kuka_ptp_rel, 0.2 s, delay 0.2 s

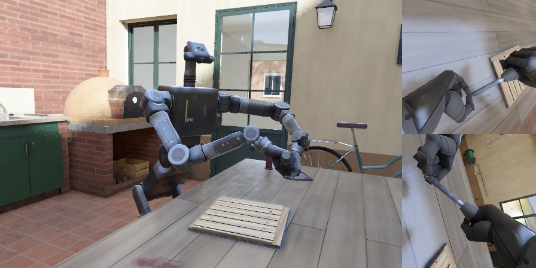R joints 49 2 -45 84 15 -63 -13, 605 61 875, 49 -13 -86, 54 82 19, 0, tips 35 63 103, 20 37 70, 6 35 70, -9 31 65, -22 30 63. L joints 84 55 -105 89 128 -40 51, 490 165 844, -32 -87 -38, -71 -4 70, 0, tips 18 -39 106, 19 -51 108, 7 -45 63, -10 -43 56, -22 -42 51. Torso joints 263. Base. Camera 1284 -922 1198, -77 62 -14, 62 78 3

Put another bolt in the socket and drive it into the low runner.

R: PTP_REL {A1 -0.12, A2 0.00, A3 -0.06, A4 -0.02, A5 -0.10, A6 0.11, A7 0.04}
